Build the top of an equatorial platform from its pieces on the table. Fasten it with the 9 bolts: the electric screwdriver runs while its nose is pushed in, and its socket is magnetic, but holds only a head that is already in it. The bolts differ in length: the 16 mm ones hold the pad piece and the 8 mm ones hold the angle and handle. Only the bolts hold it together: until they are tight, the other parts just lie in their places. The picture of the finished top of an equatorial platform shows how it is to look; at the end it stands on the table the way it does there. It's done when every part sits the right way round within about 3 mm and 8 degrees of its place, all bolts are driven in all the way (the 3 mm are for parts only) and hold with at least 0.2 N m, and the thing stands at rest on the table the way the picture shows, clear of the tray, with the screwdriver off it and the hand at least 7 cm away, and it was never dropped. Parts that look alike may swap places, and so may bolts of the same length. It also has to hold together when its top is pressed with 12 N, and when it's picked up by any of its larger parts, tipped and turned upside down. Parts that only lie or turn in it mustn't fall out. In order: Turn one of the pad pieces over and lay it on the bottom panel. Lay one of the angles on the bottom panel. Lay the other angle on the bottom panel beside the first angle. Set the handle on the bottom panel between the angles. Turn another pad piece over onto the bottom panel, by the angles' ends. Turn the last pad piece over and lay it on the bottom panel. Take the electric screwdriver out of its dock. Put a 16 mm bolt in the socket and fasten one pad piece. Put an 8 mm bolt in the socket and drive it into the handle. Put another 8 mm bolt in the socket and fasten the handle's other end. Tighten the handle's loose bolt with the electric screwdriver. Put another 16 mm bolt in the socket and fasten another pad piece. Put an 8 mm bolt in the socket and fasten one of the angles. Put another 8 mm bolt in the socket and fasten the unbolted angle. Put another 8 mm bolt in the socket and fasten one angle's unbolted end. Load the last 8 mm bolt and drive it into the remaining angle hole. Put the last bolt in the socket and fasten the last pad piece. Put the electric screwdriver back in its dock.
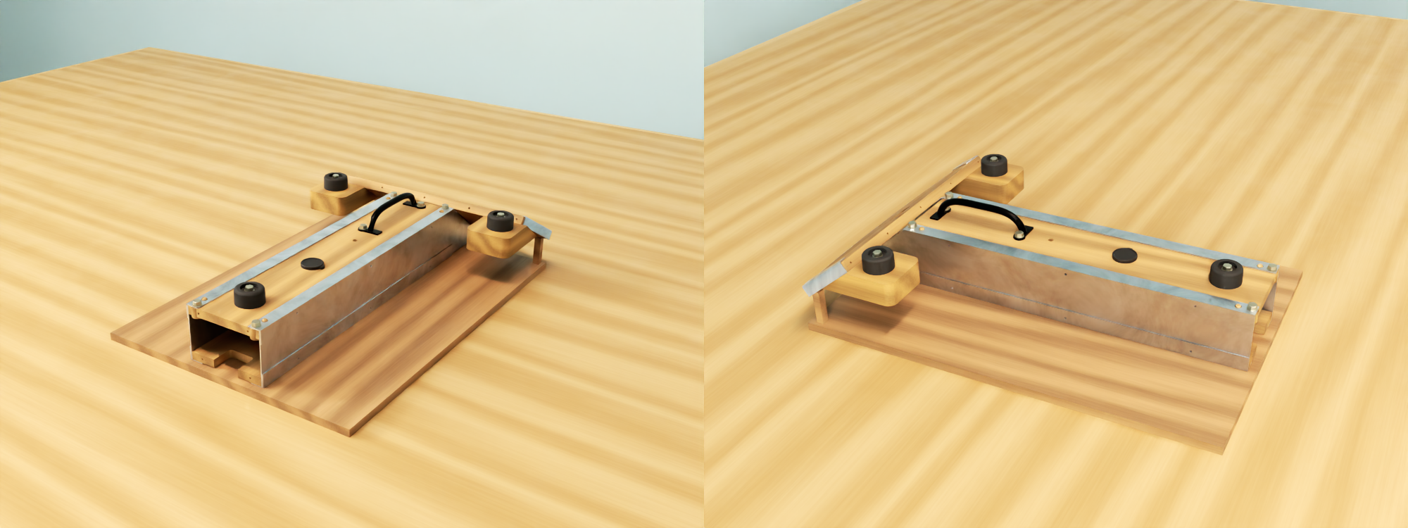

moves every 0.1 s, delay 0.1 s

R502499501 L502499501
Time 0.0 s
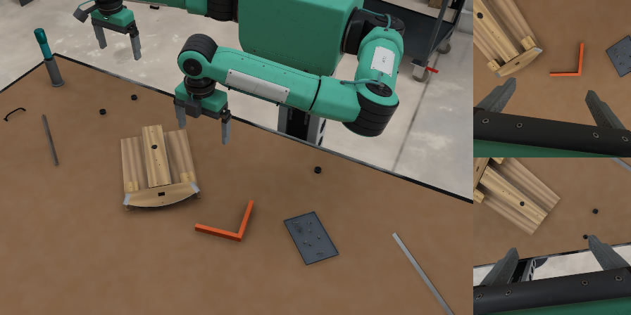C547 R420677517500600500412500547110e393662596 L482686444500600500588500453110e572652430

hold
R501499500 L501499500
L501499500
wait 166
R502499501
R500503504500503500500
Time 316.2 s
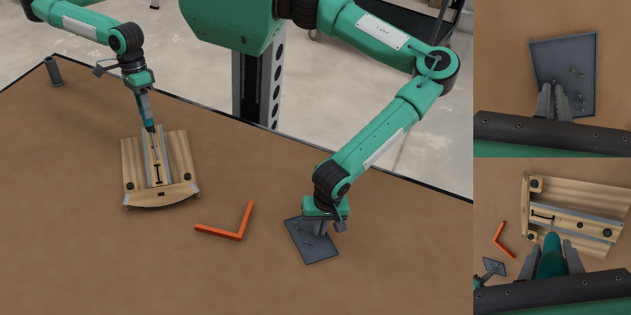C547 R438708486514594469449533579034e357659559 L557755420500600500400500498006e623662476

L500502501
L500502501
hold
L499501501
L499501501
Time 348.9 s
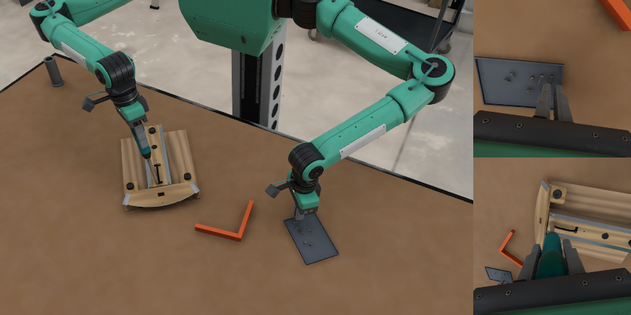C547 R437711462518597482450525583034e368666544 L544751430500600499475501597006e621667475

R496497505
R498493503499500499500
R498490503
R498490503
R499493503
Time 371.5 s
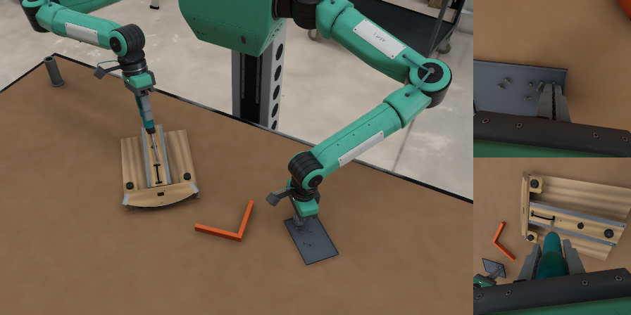C547 R438709485513594469449533579034e358667559 L544757430500600500474500596002e620669474

R514492490502500501500 L499486501
R522488484504500502500 L497480500
R528483479505500502500 L492477499501502502500
R532480476505500503500 L485476500503504505500
R534478474505500503500 L476478502506507509500
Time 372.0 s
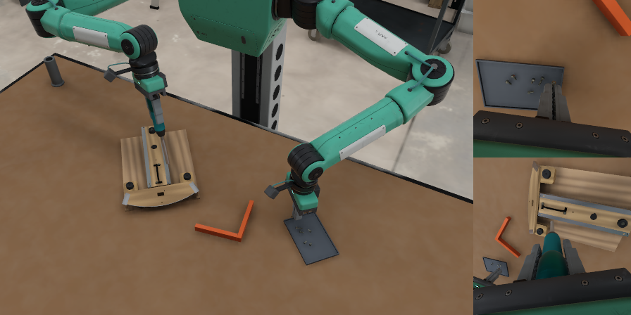C547 R451703475510597477448525582034e370662541 L541747429497600502476498597002e620667474

R534478473505500502500 L470482506509511514500
R534478473506500502500 L466486509511514519500
R534478472506500503500 L464489512513516523500
R535478471505500503500 L464491512512517527500
R534479471505500502500 L465491511511517529500
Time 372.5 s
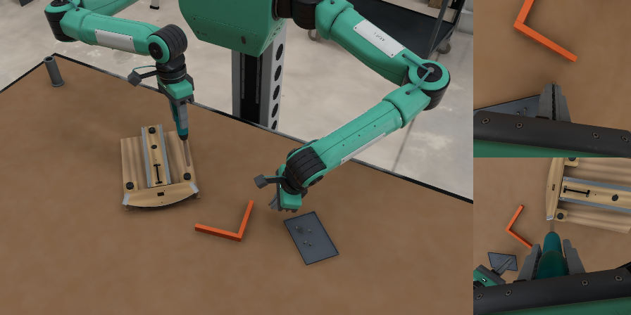C547 R470692459505599488447512584034e394652521 L523741434465590527508475596002e617670472

R534480473505500502500 L464491512510516529500
R532482475505500502500 L464491512508514530500
R529486479504500502500 L464491512507512531500e484522494
R525491482503500502500 L465490512506511532500
R517498487502500502500 L467489512505510532500
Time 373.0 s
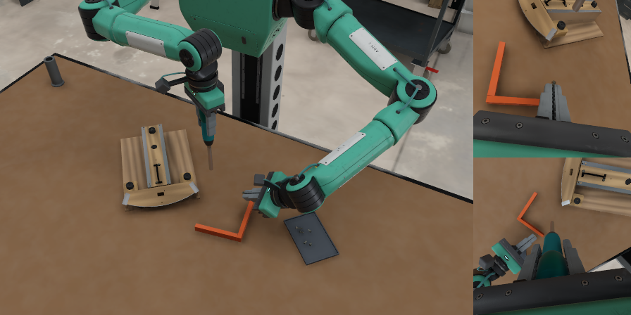C547 R485685447501600498447503585034e416646512 L506737439436559549544475586002e611678470

R509505493502500501500 L470489512504508531500
R503505498 L474489511503505527500
R500502501 L478489509503503523500
L484490508502502518500
L490493506501501512500
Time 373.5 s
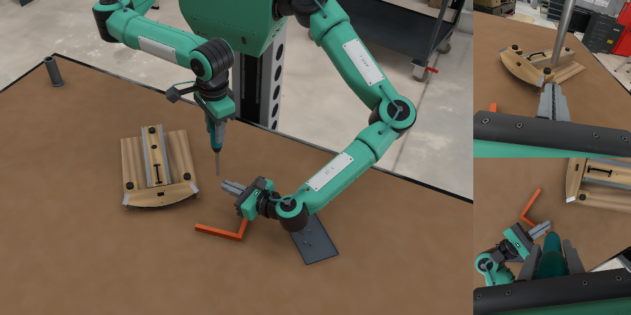C547 R489687443500600500447500585034e425645510 L492732443423519560561496579002e603693470

L495495504501501506500
L498498503500500502500
R499498502
L500499501500500500500
hold
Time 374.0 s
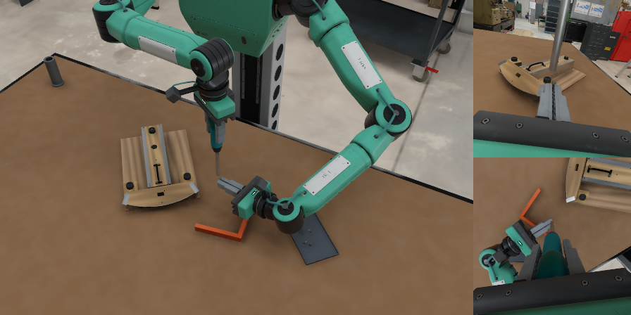C547 R489687443500600500447500585034e425646510 L490731445422513561561501579002e601697470

hold
hold
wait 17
R501500502
R503501503
R503503503
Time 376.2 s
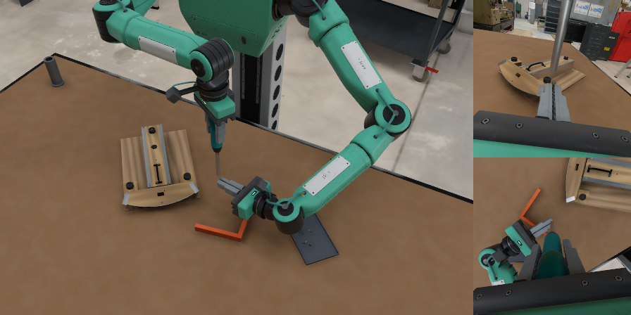C547 R489687443500600500447500585034e425646510 L490731444422512561562501579002e601697470

R503503503
R501503502
R500503501
R499502501
R500501502
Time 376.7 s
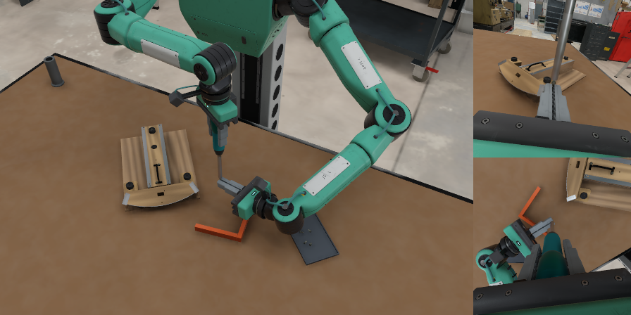C547 R490690444500600500447500585034e426647510 L490731444422512561562501579002e601697470

R500500502
R499500503
R499500502
hold
R500500501
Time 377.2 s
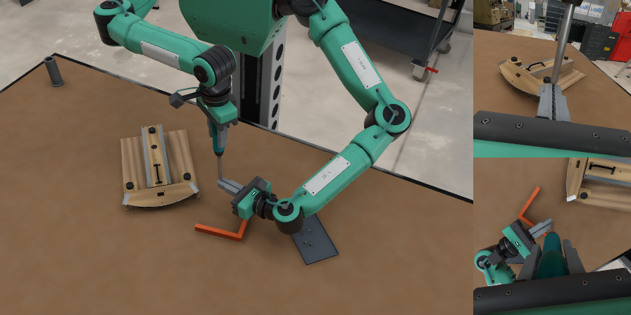C547 R490691444500600500447500585034e425648510 L490731444422512561562501579002e601697470

R500501502
R499498502
R499497502
hold
hold
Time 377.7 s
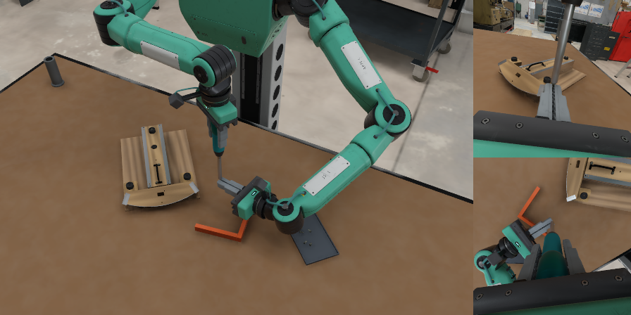C547 R490691444500600500447500585034e425648510 L490731444422512561562501579002e601697470

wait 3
R500500501
R500501502
R500503502
R500504503
R500504502
hold
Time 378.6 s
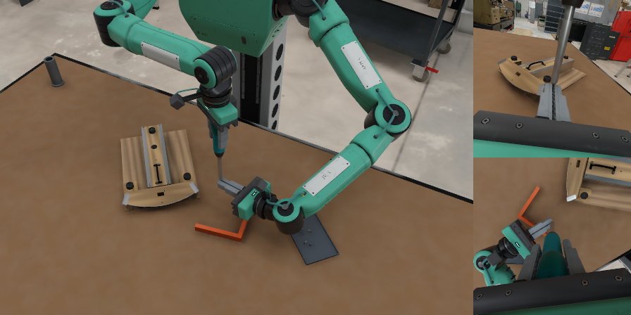C547 R490692444500600500447500585034e425648510 L490731444422513561562500579002e601697470

hold
R501503502
L500497501501500502500
R500503502 L499497502502500503500
R499502502 L499497502503500503500
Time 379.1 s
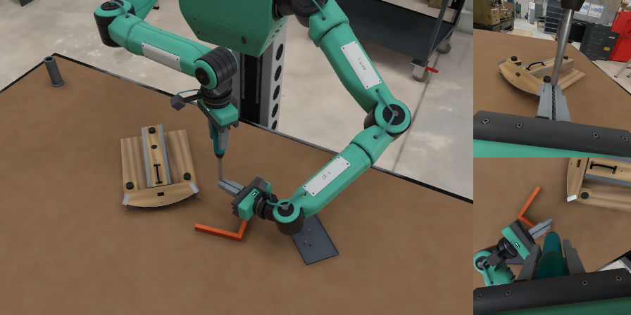C547 R491693444500600500447500585034e425649510 L490731444422512561562501579002e601697470

L499497502503500504500
R499501502 L500497502503500504500
R499501501 L500497502503500504500
L500498502503500504500
L499498502503500503500
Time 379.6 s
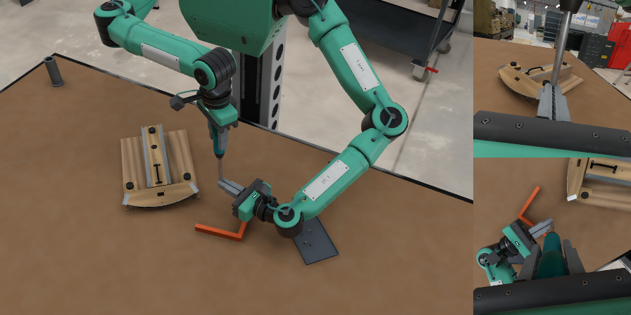C547 R490693444500600500447500585034e425649510 L490731445421504561562501579002e600700471

R500501501 L499497502502500502500
L500497502
hold
L500498502500500501500
R499500502
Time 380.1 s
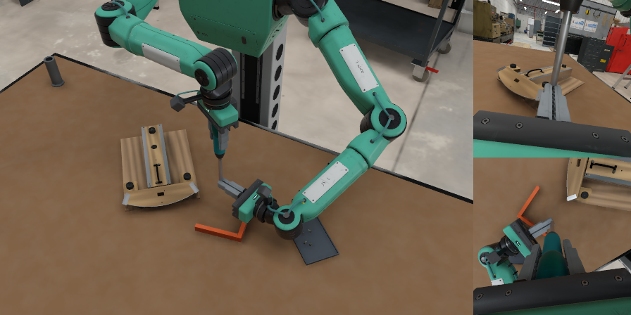C547 R491693444500600501447499585034e426649510 L490731445421501561561500579002e599701471

R500498502
R500497502
R500497501
hold
hold
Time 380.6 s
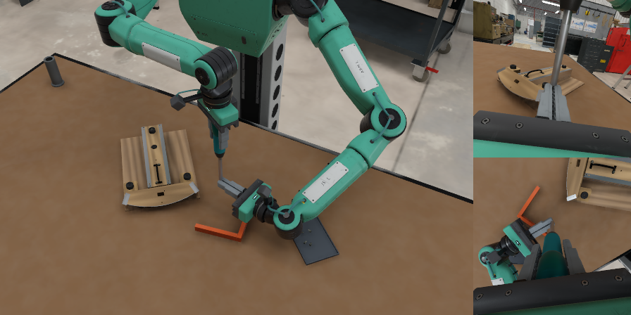C547 R491692444500600501447499585034e426648510 L490731445421500561561501579002e599701472

hold
hold
hold
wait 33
L499499501500500500510
hold
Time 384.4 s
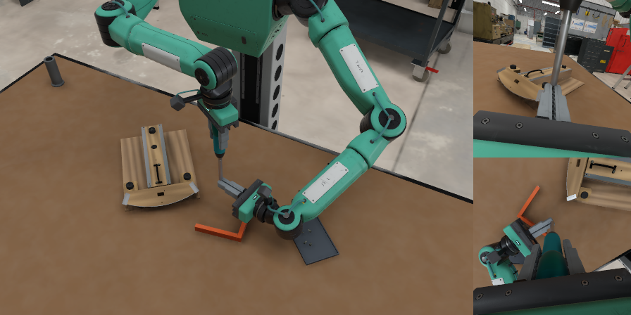C547 R491692444500600501447499585034e426648510 L490731445421500561561500579002e599701472

hold
hold
R499497502
R499493502 L502498500
R499487502 L504498498
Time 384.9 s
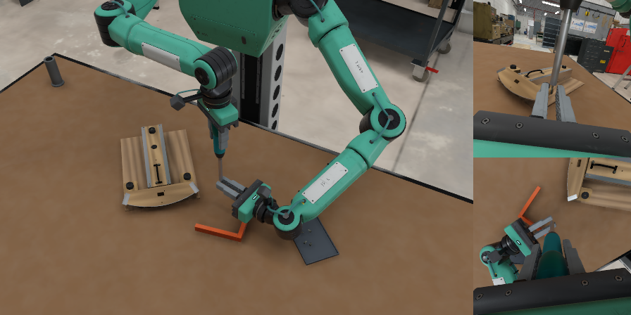C547 R491692444500600500447500585034e425648510 L490731445421500561561500579012e599701471

R494481503 L506498495
R487476504 L508499491
R473479505 L510499487501500497500
R460486506 L510500484502500493496
R452494507 L512501483505499486500
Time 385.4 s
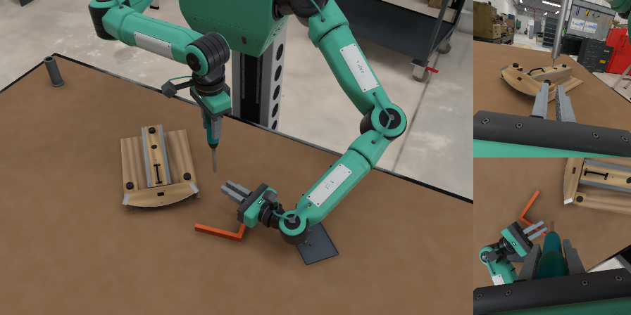C547 R483683445500600500447500585034e417644512 L495731439421502561561498579012e598699470

R451499508 L514501485508499480500
R452502508 L517502487509497474500
R453504507 L518503488510495470500
R453506507 L520503489511493469500
R452508507 L520503491512491469500e508474495
